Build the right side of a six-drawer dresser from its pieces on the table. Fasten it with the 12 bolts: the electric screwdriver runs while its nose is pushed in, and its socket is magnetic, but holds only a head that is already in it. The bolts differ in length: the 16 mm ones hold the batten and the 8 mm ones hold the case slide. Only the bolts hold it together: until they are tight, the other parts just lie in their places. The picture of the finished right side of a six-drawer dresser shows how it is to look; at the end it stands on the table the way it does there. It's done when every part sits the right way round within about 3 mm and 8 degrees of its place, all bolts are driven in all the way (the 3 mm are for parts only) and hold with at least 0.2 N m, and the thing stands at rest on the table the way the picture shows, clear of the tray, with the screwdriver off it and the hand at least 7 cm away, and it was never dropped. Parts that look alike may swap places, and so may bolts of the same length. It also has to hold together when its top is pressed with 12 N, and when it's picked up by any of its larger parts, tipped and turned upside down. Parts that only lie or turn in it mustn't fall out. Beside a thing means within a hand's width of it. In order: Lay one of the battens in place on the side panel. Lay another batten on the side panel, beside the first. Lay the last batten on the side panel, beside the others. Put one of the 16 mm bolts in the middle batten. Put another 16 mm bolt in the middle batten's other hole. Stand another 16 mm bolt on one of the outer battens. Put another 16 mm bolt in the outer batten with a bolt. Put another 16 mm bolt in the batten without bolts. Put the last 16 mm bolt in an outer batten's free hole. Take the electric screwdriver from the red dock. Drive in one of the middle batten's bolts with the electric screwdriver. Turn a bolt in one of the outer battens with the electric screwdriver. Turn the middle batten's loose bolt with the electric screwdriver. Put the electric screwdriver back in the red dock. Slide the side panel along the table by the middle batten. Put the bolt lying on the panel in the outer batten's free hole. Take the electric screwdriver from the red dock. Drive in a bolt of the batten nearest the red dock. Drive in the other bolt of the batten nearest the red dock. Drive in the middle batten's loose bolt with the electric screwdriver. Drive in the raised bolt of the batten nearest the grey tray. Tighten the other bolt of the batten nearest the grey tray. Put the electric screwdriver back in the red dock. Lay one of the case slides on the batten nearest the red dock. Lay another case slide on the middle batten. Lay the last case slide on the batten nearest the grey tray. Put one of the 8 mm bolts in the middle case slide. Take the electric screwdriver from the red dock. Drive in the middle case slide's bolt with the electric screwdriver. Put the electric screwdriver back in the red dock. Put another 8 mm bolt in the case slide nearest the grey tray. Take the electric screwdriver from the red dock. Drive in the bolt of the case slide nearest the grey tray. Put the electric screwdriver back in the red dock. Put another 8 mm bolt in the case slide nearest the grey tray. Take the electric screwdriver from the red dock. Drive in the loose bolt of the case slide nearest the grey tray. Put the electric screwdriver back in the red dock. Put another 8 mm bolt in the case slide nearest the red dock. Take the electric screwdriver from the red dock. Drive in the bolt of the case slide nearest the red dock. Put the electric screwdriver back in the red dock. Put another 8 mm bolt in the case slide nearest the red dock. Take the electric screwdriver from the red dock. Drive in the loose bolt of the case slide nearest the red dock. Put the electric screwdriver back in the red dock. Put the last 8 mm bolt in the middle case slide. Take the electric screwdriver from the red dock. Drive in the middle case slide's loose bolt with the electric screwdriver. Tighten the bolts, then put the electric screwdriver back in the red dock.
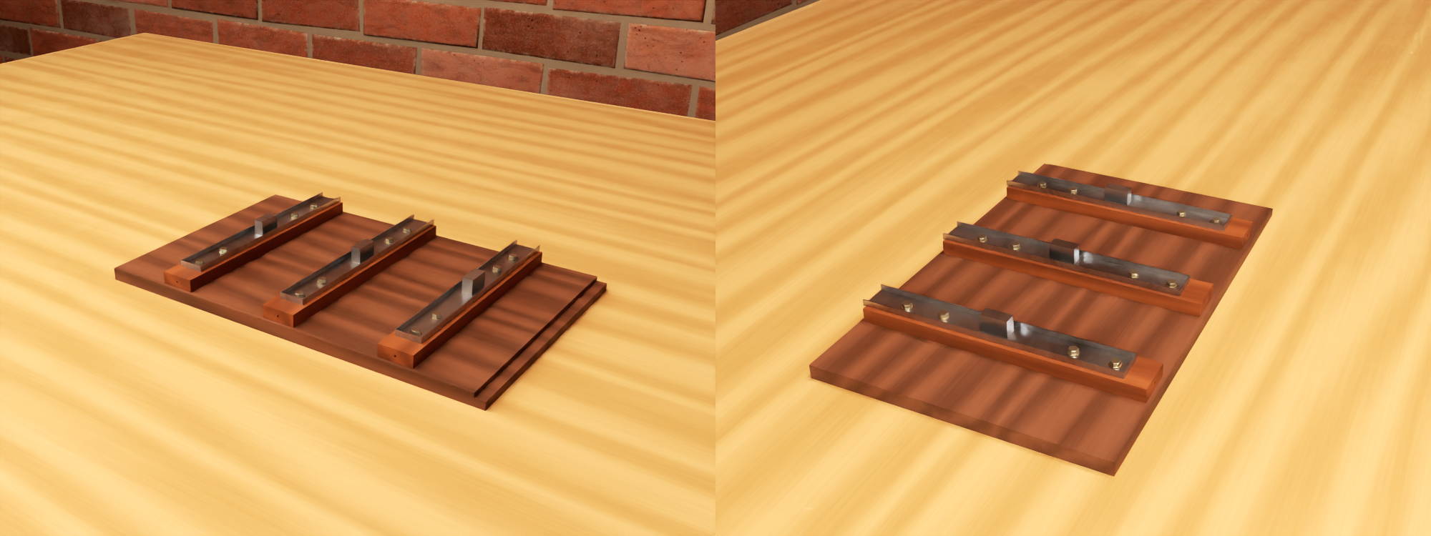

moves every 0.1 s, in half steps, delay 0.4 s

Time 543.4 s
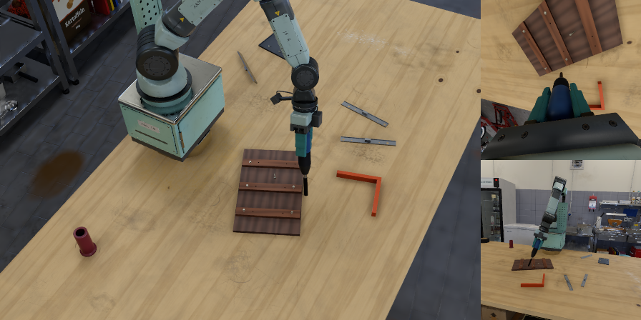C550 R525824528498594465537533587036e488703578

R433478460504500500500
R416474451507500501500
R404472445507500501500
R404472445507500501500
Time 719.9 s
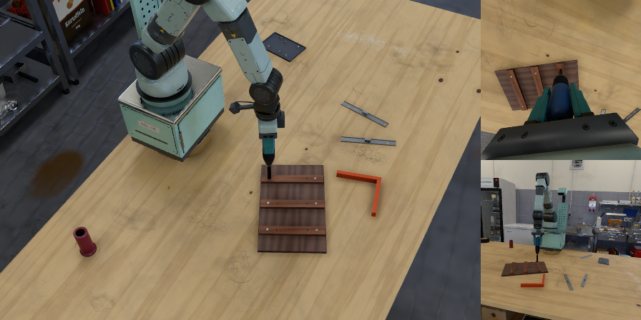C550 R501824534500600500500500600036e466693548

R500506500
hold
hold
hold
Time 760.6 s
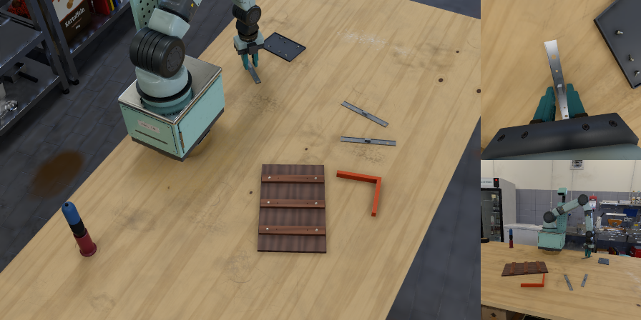C550 R487863663500600500594500533019e470727645

R500500500500500500495
hold
R500500500500500500497
hold
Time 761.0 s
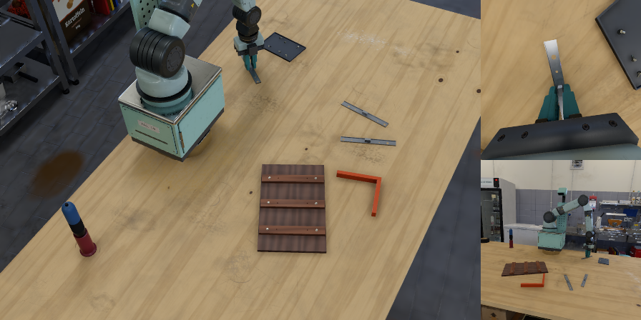C550 R487864663500600500594500533013e470727646

hold
hold
hold
hold
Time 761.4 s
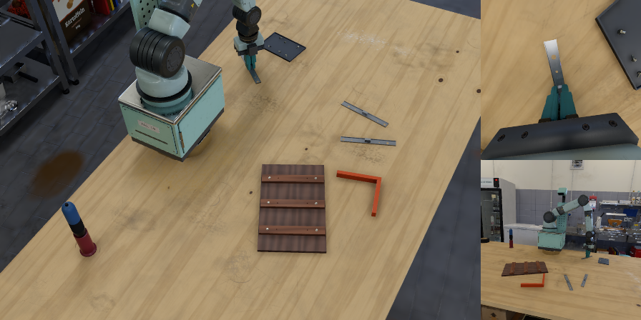C550 R487864663500600500594500533007e470728646

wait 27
R500488500
R500468500
R505452491500498500500
R513448474500494500500
R522454448500490500500
R531462424500484500500
R538470406500480500500
R541472398500478500500
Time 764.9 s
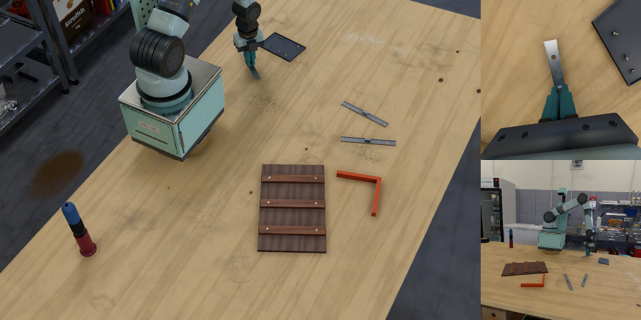C550 R487858662500600500594500534007e468723643

R540476396500478500500
R540478394498478501500
R537482397498480501500
R536484396498480501500
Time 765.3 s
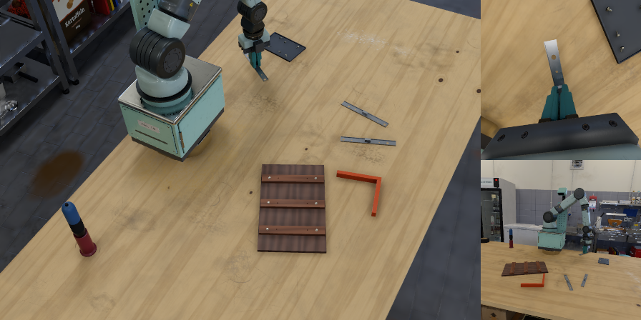C550 R493850648500600500590500544007e474714632

R533486395500478500500
R531488395500478500500
R530488392500480500500
R528490393500480500500
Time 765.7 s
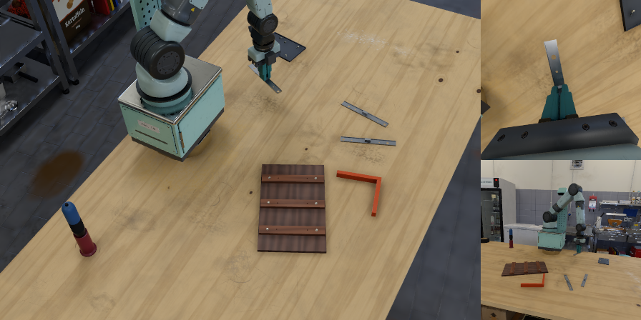C550 R500846626500600500582500557007e482708615

R525492387498480501500
R524494388498480501500
R521496387499478498500
R519496388500478500500
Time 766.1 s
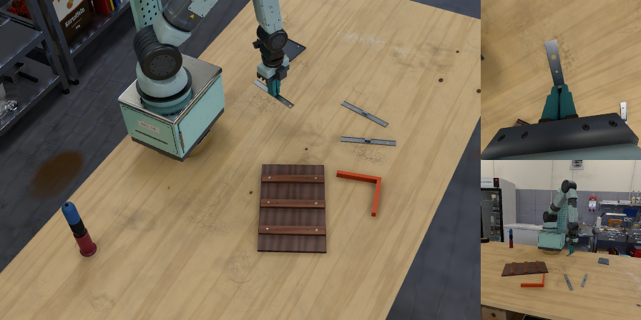C550 R507843605500600500572500569007e488705596

R517498389500480500500
R517500384498480501500e490508397
R513502389498480501500
R513502384500480500500
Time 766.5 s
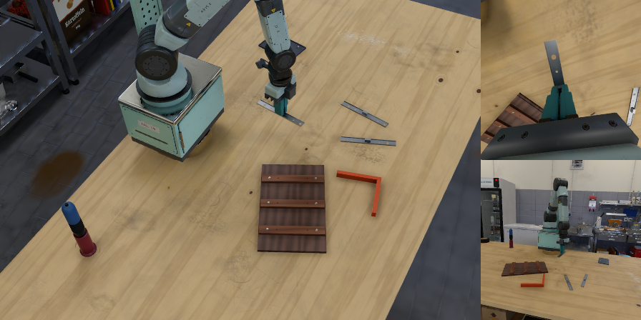C550 R512842581500600500561500579007e490704577

R510504388499480498500
R509506386499480498500
R506510387500480500500
R504512384500480500500
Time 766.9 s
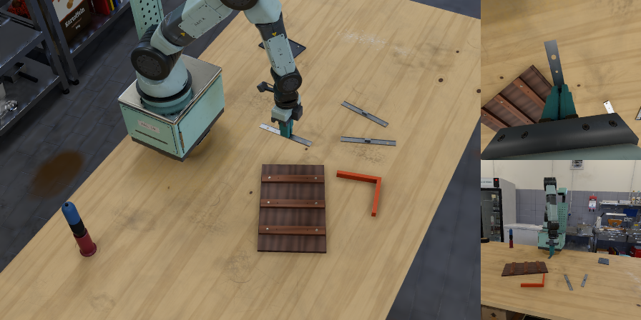C550 R515841558500600500549501587007e488706556

R501512387500478500500
R499512386500478500500
R497514387499480498500
R496518390497480499500
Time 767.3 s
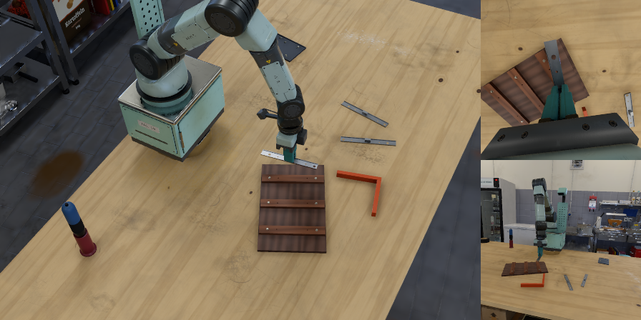C550 R516843534500600500536500593007e482710537

R495520397498480501500
R493522407500482500500
R494526424500486500500
R495532445500490500500
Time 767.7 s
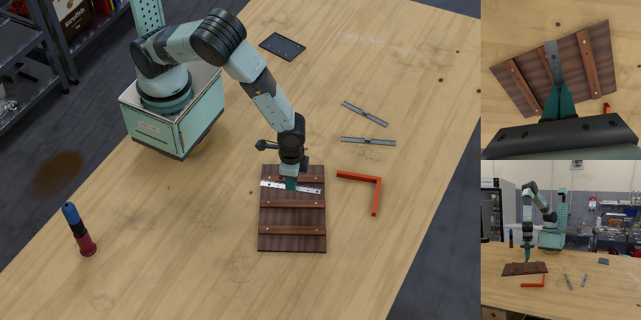C550 R516845511500600500521500598007e474717520

R498536466
R498532486
R501522497
hold
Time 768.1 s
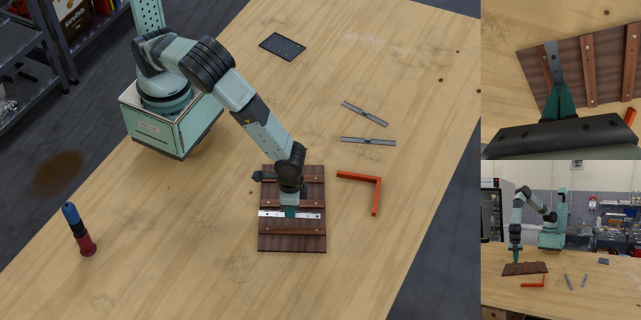C550 R514850492500600500508500600007e468726509

hold
hold
R500500500500498500500
hold
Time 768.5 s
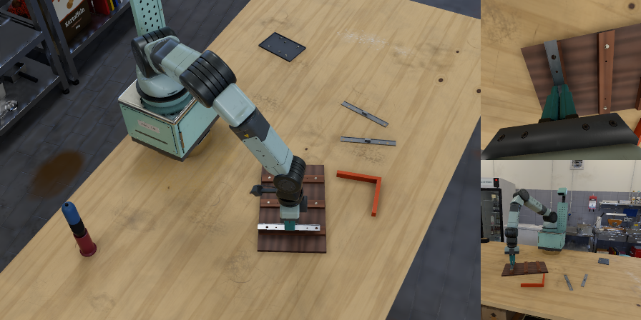C550 R514856488500600500506500600007e468732505

hold
hold
hold
hold
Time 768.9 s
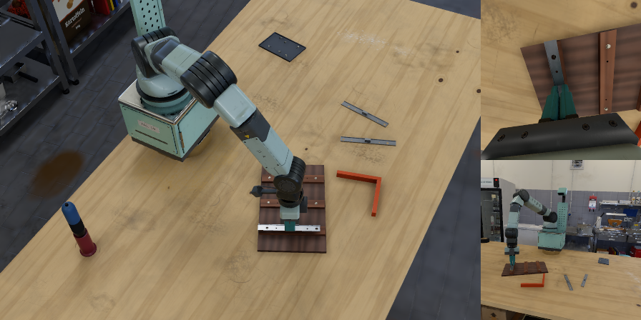C550 R514857487500600500505500600007e469732505

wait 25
R501504502
R502508504500502500500
R502510504
R501508502
R498506501
R498504501
R498506501
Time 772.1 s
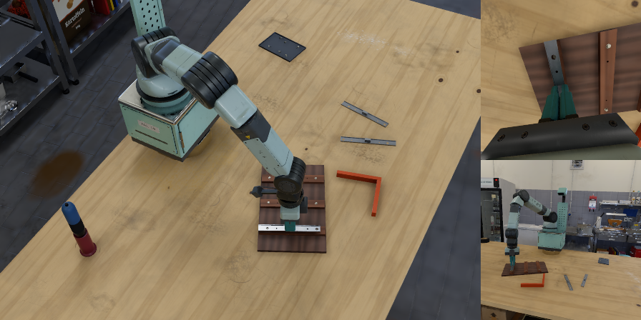C550 R514858488500600500506500600007e469733505

R500508500
R500506500
R500506500
hold
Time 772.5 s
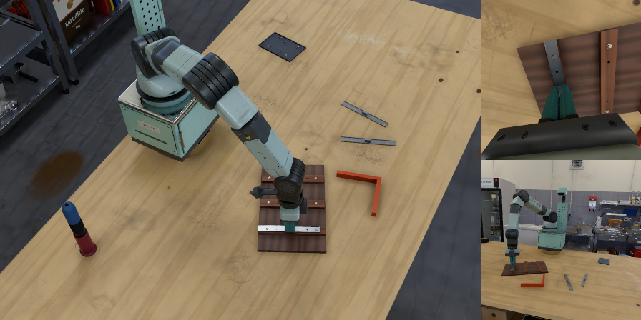C550 R514859488500600500506500600007e470734505

hold
hold
hold
hold
R501506502
R502506504
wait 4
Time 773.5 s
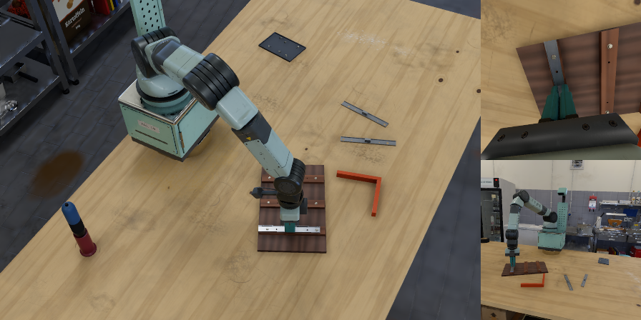C550 R514859488500600500506500600007e470734505

hold
hold
hold
hold
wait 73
